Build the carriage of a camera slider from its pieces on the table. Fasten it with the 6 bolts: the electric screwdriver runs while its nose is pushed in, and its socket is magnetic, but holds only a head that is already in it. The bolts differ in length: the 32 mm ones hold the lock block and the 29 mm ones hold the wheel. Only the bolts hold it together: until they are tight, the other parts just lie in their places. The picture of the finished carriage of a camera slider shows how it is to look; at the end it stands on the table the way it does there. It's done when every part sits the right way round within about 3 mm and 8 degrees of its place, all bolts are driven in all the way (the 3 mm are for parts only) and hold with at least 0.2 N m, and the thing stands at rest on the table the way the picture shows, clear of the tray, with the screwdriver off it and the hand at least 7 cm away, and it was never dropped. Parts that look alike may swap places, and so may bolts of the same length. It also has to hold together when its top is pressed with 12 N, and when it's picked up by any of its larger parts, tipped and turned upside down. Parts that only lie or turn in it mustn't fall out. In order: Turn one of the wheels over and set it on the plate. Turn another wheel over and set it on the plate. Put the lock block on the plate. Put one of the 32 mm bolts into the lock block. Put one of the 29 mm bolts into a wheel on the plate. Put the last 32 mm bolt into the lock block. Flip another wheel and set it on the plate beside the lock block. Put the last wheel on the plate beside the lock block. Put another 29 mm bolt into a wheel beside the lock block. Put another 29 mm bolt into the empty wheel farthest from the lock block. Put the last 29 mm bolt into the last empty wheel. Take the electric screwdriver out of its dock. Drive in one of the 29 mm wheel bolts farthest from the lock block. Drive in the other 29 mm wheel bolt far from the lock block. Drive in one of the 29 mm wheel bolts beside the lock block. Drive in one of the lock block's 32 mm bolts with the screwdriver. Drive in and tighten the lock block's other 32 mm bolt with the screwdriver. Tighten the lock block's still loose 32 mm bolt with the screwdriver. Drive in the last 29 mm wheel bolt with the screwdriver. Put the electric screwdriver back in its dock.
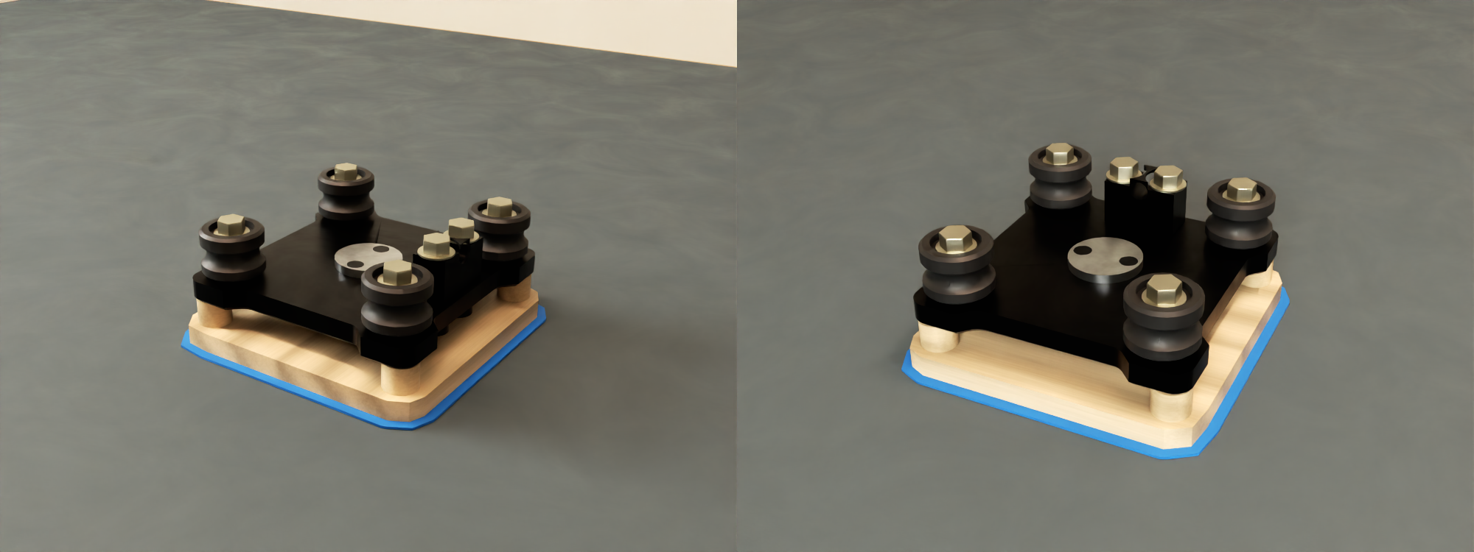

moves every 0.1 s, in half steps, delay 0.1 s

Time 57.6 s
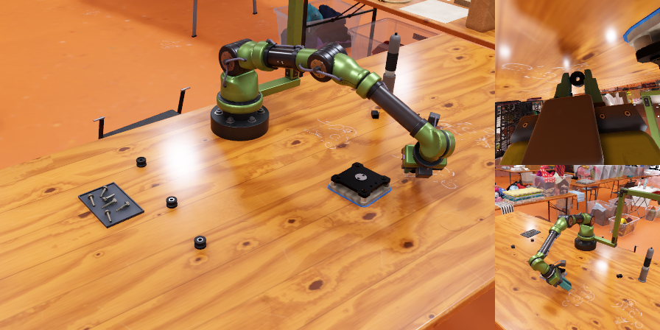C533 R603696560505575566400501507025e544625568

R478482500470504502500
R475486499466506504500
R472488498466506504500
R471490497466504504500
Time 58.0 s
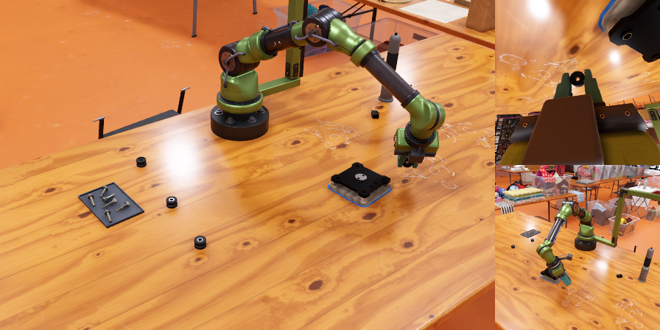C533 R598693560506589546401501511025e540607576

R474490498464504505500
R474490498464504505500
R472492498465504507500
R472494498465506507500
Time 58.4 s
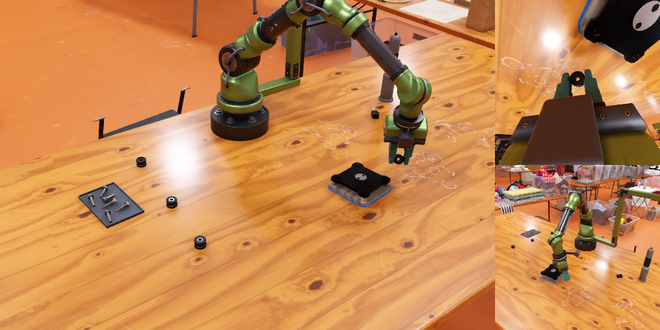C533 R592691559504598520401501514025e537594588

R472492498465506507500
R470492498465504507500
R470492498465504507500
R472492498466504508500
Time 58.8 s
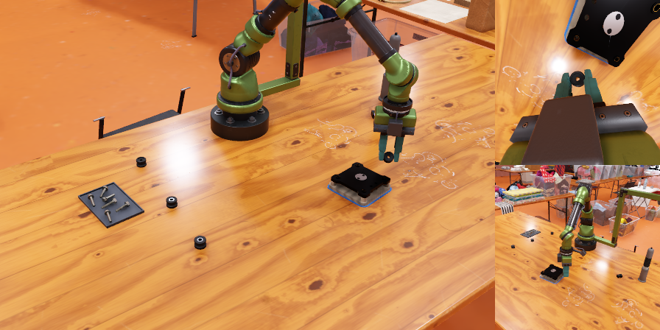C533 R585689559500600494402501518025e534587599

R472494498466506508500
R472494498466506508500
R471492497466504508500
R470492498466504508500
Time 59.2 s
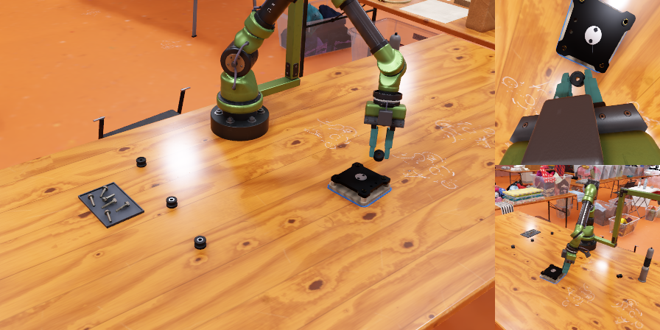C533 R579688558493595469402500521025e534584610

R470494499466506508500
R470494499466506508500e508502541
R470496499466506508500e507504532
R472498498468506507500
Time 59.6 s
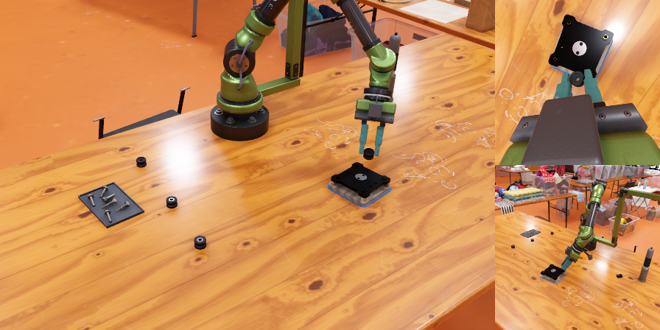C533 R572687558486583446403500525025e535584620

R478504500472504507500e515510521
R482510500479504506500
R488516499488502504500e516512501
R496516502496500502500
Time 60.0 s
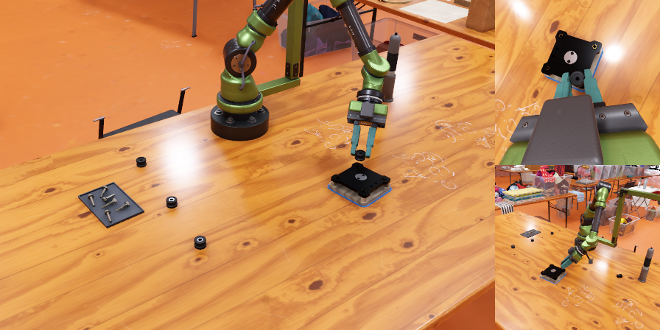C533 R568689558481573434404500528025e539586623

R498512501498502501500e506504490
hold
hold
hold
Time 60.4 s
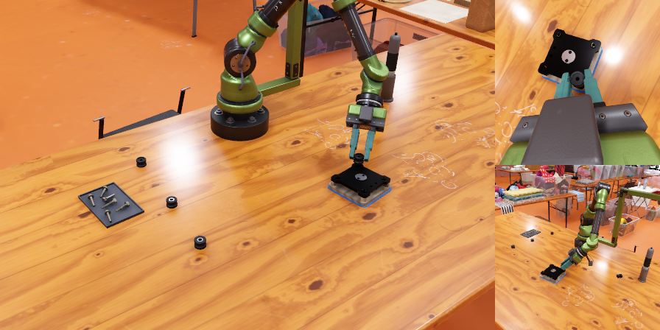C533 R568690558480572434404500528025e540587622

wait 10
R500502500
R499504498
R501506497
R502508499
R500508500
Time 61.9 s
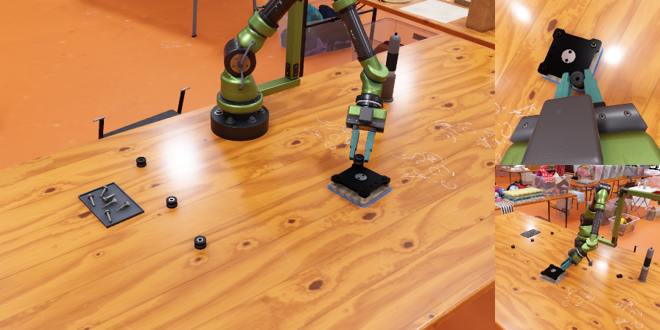C533 R568691558480572434404500528025e541588621

R500508500
R500508500
R500508500
R500500500
